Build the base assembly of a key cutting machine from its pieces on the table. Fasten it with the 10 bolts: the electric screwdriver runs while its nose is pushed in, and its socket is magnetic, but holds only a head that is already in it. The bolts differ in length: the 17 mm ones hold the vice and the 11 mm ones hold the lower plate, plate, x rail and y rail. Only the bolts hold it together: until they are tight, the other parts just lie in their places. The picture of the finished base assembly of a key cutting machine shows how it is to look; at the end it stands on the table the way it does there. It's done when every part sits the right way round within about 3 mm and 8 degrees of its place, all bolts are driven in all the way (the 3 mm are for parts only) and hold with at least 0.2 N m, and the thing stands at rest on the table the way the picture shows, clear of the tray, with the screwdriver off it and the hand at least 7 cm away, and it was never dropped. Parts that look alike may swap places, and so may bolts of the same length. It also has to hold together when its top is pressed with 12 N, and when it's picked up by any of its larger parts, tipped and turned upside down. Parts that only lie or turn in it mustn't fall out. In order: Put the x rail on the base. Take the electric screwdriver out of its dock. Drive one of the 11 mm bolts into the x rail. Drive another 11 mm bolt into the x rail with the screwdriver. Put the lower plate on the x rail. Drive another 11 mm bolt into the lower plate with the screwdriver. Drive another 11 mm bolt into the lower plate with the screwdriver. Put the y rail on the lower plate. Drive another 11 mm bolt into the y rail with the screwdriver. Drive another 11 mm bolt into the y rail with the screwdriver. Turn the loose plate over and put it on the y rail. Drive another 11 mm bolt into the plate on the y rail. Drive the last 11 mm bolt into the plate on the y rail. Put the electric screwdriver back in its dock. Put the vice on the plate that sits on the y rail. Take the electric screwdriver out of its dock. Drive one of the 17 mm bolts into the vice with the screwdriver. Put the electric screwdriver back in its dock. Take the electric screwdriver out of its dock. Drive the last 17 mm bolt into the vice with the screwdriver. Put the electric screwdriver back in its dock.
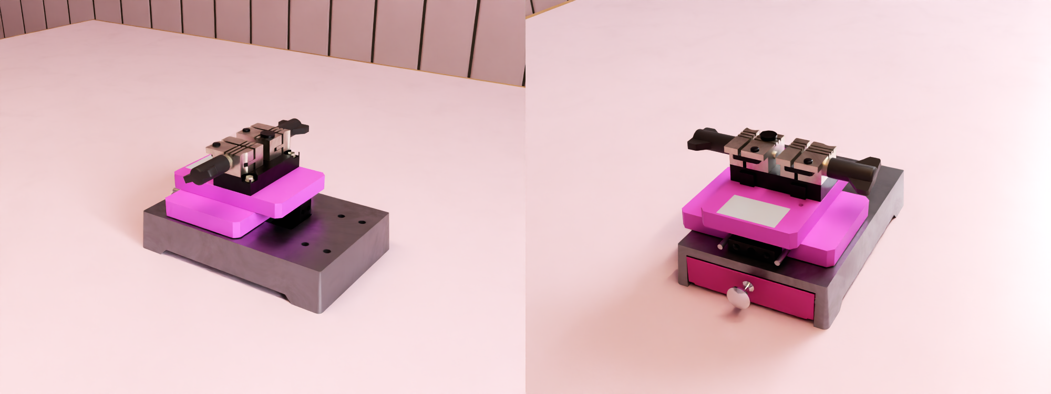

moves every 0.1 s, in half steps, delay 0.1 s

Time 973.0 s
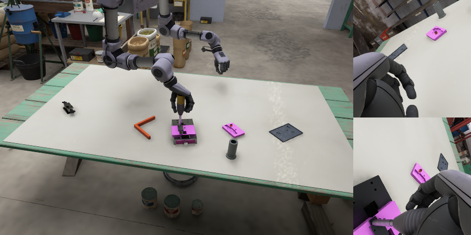C536 R506671505500594465592513536040t515519624i523574625m505574625r487574622l466574609e420627557 L569679620507598484459518589001t515465608i522442609m505456574r489460566l473463559e483624677

R500498500507502503500
R500498500507502503500
hold
R500500500
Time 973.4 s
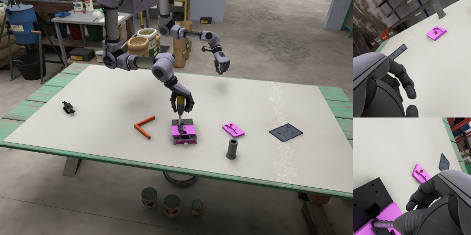C536 R506671505498595469592514536039t515520624i523574625m505574625r487574622l466575609e421627555 L569679620507598484459518589001t515465608i522442609m505456574r489460566l473463559e483624677

Ri500501500
Rt500504500i500497500m500496500r500496500l501496500
Rt500505500i500496500m500495500r500495500l501495500
Rr500495500l501495500
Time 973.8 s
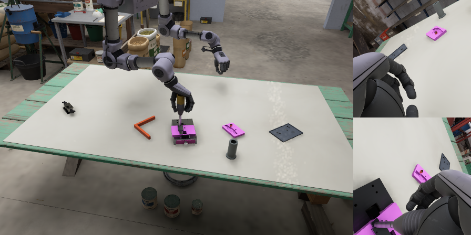C536 R506671505498595469592514536038t515520624i523574625m505573625r487573622l466574609e421627555 L569679620507598484459517589001t515465608i522442609m505456574r489460566l473463559e483624677

Rt500499500i500496500m500495500r500495500l501495500
Ri500496500m500495500r500495500l501495500
Rm500495500r500495500l501495500
Ri500496500m500501500r500495500l501495500
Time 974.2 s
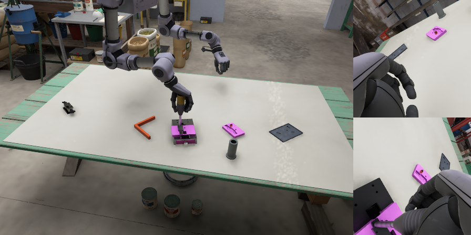C536 R506671505498595469592514536032t515521624i522569625m505567625r488566622l468567609e421627555 L569679620507598484459518589001t515465608i522442609m505456574r489460566l473463559e483624677

R500504500r500495500l501495500
R500506500i500499501r500495500l501495500
R500506500t500505500i500501500m500497500r500499500l500499500
R500504500i500501500r500501500l500501500
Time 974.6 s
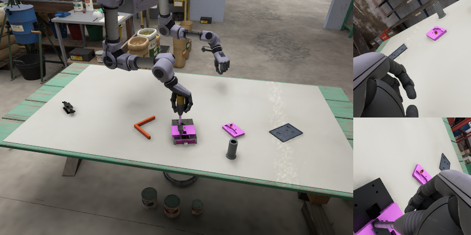C536 R506671505498595469592514536032t515520624i522566625m505568625r488560622l469561609e421627555 L569679620507598484459518589001t515465608i522442609m505456574r489460566l473463559e483624677

Ri500499499r500501500l500501500
Rt501504499m500498499
R500502502r500499500
hold
hold
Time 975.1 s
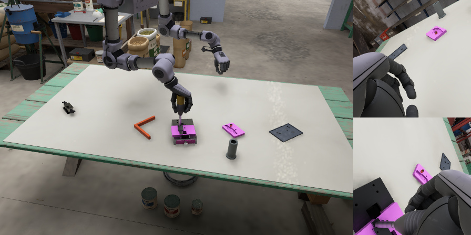C536 R506672505498595469592514536029t515521624i522566625m505565625r488560622l469561609e421627555 L569679620507598484459518589001t515465608i522442609m505456574r489460566l473463559e483624677

Rt500507499i500498500m500498500
Rt501519496i499492499m500495499
Rt503533489i499485495m500491496
Rt505542483i498480493m500488495
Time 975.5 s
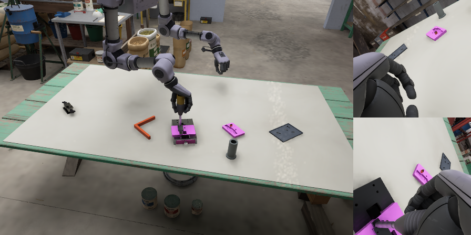C536 R506672505498595469592514536027t514523624i522565625m505565626r488560622l469561609e421627555 L569679620507598484459518589001t515465608i522442609m505456574r489460566l473463559e483624677

Ri498480492m500488495
Rt505542482i498479492m500486495r500499500l500498500
hold
Rt505541482
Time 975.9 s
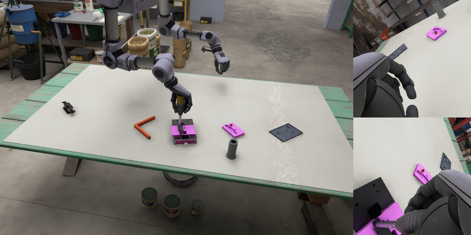C536 R506672505497595469592514536025t514524624i522564625m505564625r488559622l469560609e421627555 L569679620507598484459518589001t515465608i522442609m505456574r489460566l473463559e483624677

hold
R500500500502498500500
R500498500502494500500
R500496500500492498500
R500492500500494498500
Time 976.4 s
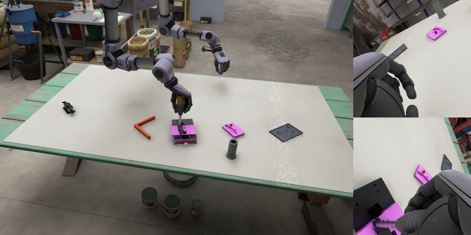C536 R506672505498595469591514538025t514524624i522565625m505564626r488559622l469559609e421627554 L569679620507598484459518589001t515465608i522442609m505456574r489460566l473463559e483624677

R500490500502494500500
R502488500
R502486500
R500490500500504500500
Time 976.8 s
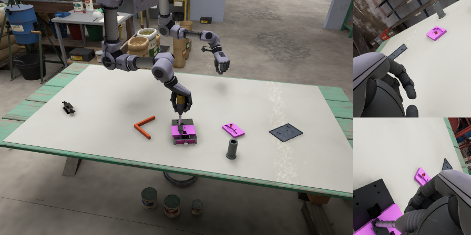C536 R506670505499595469590514541025t514525624i522565625m505564626r488559622l469559609e420627553 L569678620507598484459518589001t515465608i522442609m505456574r489460566l473463559e483624677

R500492498500506500500t505540483
R500492498500500500500
R498492500500494500500
R500492500500500500500
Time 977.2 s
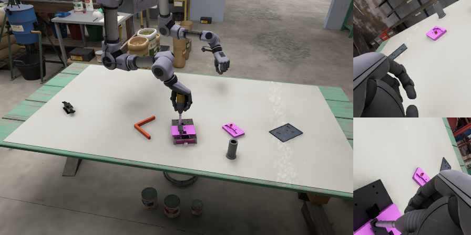C536 R505669505499595469590514540025t514525624i522565625m505564626r488559622l469559609e420627553 L569679620507598484459517589001t515465608i522442609m505456574r489460566l473463559e483624677

R500494500500506500500
R502494500500502500500
R502492500500496500500
R502488500500498500500
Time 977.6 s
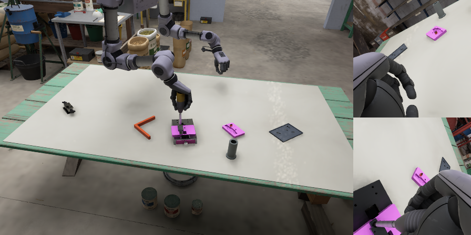C536 R505668505499595470591514540025t514525624i522565625m505565626r488559622l469559609e420627553 L569679620507598484459517589001t515465608i522442609m505456574r489460566l473463559e483624677

R500482500500502500500
R502472501500506500500
R504468499500506500500
R504474499500504500500
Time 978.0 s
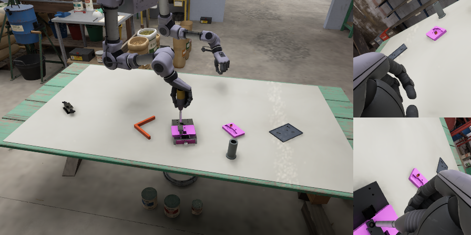C536 R506663505498595470592514538025t514525624i522565625m505565626r488559622l469559609e421628553 L569679620507598484459517589001t515465608i522442609m505456574r489460566l473463559e483624677

R502482500500504500500
R500490500
Rm500485493
hold
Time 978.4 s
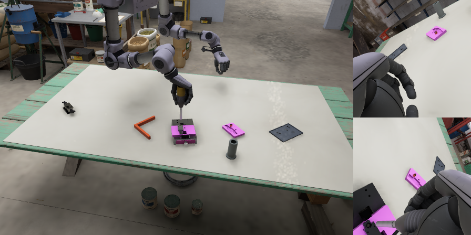C536 R506660505498595470592514536025t514525624i522565625m505564626r488559622l469559609e423628554 L569679620507598484459517589001t515465608i522442609m505456574r489460566l473463559e483624677

hold
R500498500
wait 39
Rm500484492
hold
hold
Rm500484493
hold
hold
hold
hold
hold
hold
hold
hold
hold
hold
hold
Ri498478491
hold
hold
hold
hold
hold
hold
hold
hold
hold
Rt506540484
hold
hold
hold
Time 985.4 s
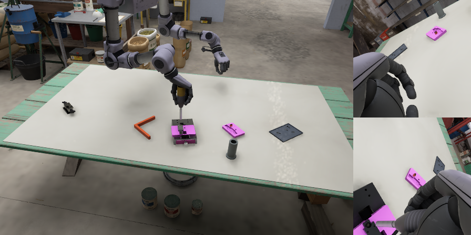C536 R506660505498595470592514536025t515525624i522565625m505564626r488559622l469559609e423628554 L569679620507598484459517589001t515465608i522442609m505456574r489460566l473463559e483624677

Rt505539483
hold
Rm500484492
hold
hold
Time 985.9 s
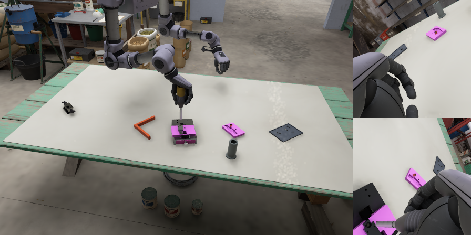C536 R506660505498595470592514536025t515525624i522565625m505564626r488559622l469559609e423628554 L569679620507598484459517589001t515465608i522442609m505456574r489460566l473463559e483624677

Rt504539484
hold
hold
hold
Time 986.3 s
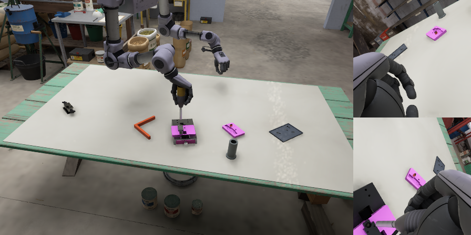C536 R506660505498595470592514536025t515525624i522565625m505564625r488559622l469559609e423628554 L569679620507598484459517589001t515465608i522442609m505456574r489460566l473463559e483624677

hold
hold
hold
hold
hold
hold
hold
hold
hold
hold
hold
hold
hold
Rt504539484
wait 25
Rt504539484
hold
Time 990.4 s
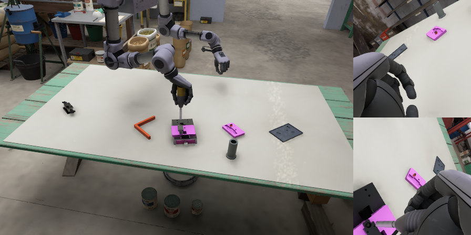C536 R506660505498595470592514536025t515525624i522565625m505564625r488559622l469559609e423628554 L569679620507598484459517589001t515465608i522442609m505456574r489460566l473463559e483624677

hold
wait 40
B500500498
B502501489
B505503477
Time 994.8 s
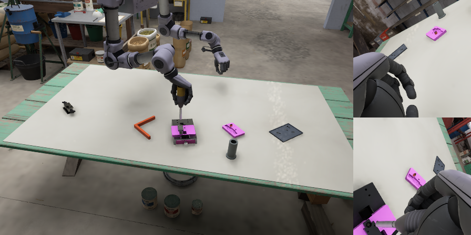C536 R505660505497595470593514535025t514525624i522565625m505564625r488559622l469559609e423628554 L569679619506598484459517590001t515465608i522442609m505456574r489460566l473463559e483624677

B507505464
B509506451
B511507442
B513508434
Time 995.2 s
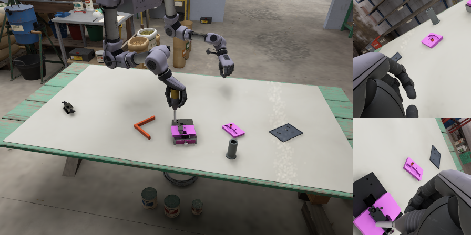C536 R497660499494595470596514524025t514525624i522565625m505564625r488559622l469559609e421628557 L574679605505598483470517594001t515465608i522442609m505456574r489460566l473463559e493624673

B514508428
B514508426
B514508424
B514508426
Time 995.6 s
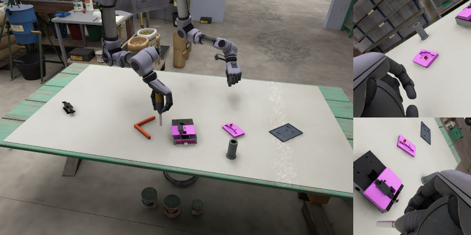C536 R480660490488595472599513503025t514525624i522564625m505564625r488559622l469559609e418628563 L578679577501598483491517598001t515465608i522442609m505456574r489460566l473463559e514624662

B513508430
B512508435
B511507444
Rt505539484 B509506453
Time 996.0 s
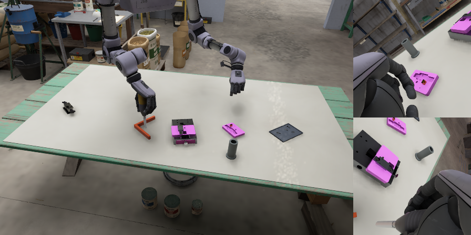C536 R463660486482595475598513482025t514525624i522564625m505564625r488559622l469559609e417628570 L576679551497598483511517598001t515465608i522442609m505456574r489460566l473463559e531624646

B507504464
B504503476
B502501490
B501501493
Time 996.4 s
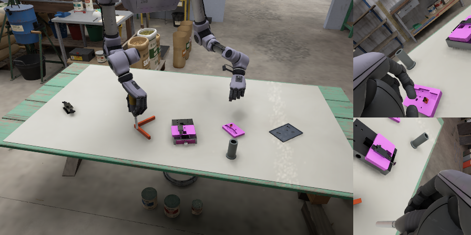C536 R454660485480595477595513473024t514525624i522564625m505564625r488559622l469559609e417628574 L574679539496598483521517596001t515465608i522442609m505456574r489460566l473463559e539624637

B501503484
B502507470
B503509458
B504511447
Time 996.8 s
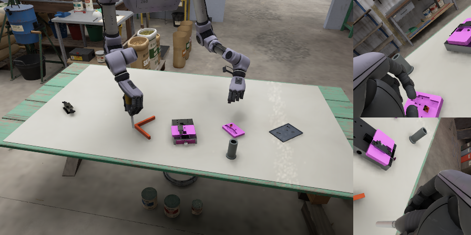C536 R449660487479595479593514467024t514525624i522564625m505564625r488559622l469559609e417628577 L572679533494598483527517595001t515465608i522442609m505456574r489460566l473463559e543624633

B505513438
B506514430
B506515426
B506516424
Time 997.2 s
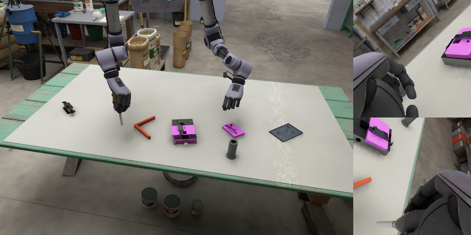C536 R434660492475595483586513450024t515525624i522564625m505564625r488559622l469559609e419628586 L563679514492598485544517588001t515465608i522442609m505456574r489460566l473463559e553624619

B506516425
B506515426
B505514431
B505513439
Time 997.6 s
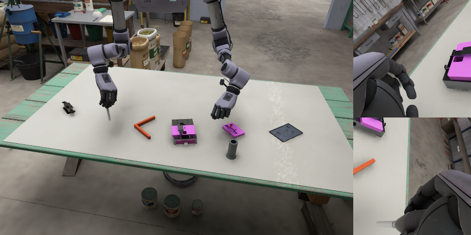C536 R418660503472595489572513432024t515525624i522564625m505564625r488559622l469559609e425628598 L548679495488598487563517576001t515465608i522442609m505456574r489460566l473463559e562624599

B504511447
B503509457
B502506469
B502503482
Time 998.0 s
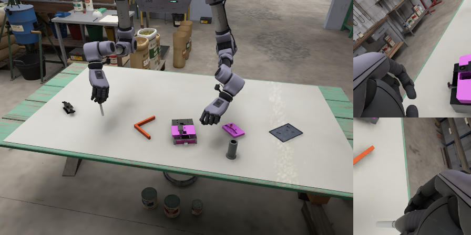C536 R408660511471595493561513422024t515525624i522564625m505564625r488559622l469559609e430628605 L536679484487598489574517566001t515465608i522442609m505456574r489460566l473463559e566624584

hold
hold
hold
hold
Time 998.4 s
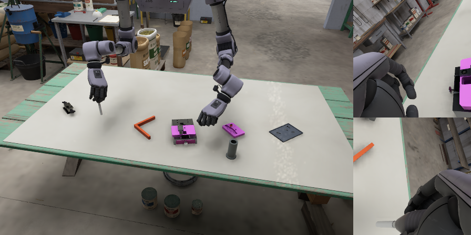C536 R407660512470595494560514421024t515525624i522564625m505564625r488559622l469559609e431628606 L534679483486598489575517564001t515465608i522442609m505456574r489460566l473463559e566624581

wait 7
Rt504539484
Lt500500501i500499501
Lt500505506i500493508
Lt500519514i502477516
Lt500536516i503462515
Lt500540509i503465507
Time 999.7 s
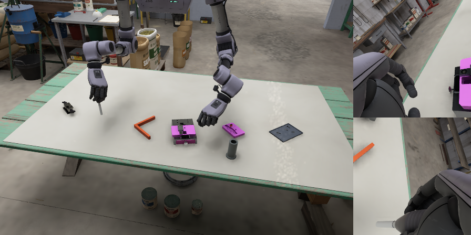C536 R407660512470595494560514421024t514525624i522564625m505564625r488559622l469559609e431628606 L534679483486598489575517564012t515471615i522433619m505456574r489460566l473463559e566624581

Li502480500
Lt500513497i501491497
hold
hold
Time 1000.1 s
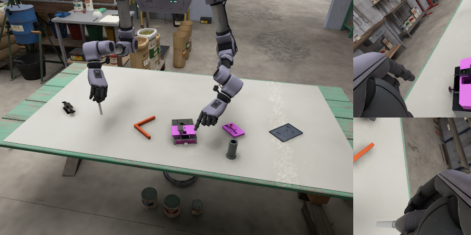C536 R407660512470595494560514421024t514525624i522564625m505564625r488559622l469559609e431628606 L534679483486598489575517564068t515510624i526398626m505456574r489460566l473463559e566624581

hold
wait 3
R497494497500502500500 L503502503t500493502i500501500
R491486490500506500500 L510502510i500502500
R485474479502510501500 L524506523501502498500i500501499
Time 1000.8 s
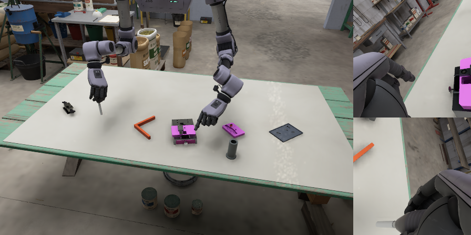C536 R407660512470595494559514421024t514525624i522564625m505564625r488559622l469559609e431628605 L534679483486598489575517564067t515511623i525401626m505456574r489460566l473463559e566623581

R481464470502514501500 L539510536503504495500
R480464468502516500500 L551512550504504493500i500496498
R484472475502514501500 L560516562504504493500
R491482486500508502500 L563520568506504492500t500496501i500497499
